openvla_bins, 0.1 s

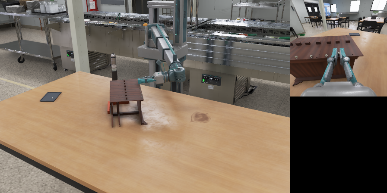R -27 -91 1679, -99 15 1, -6 -41 91, 7. Base. Camera 763, -3 -92 -40

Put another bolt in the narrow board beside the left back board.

128 128 129 128 128 128 18 128 128 128
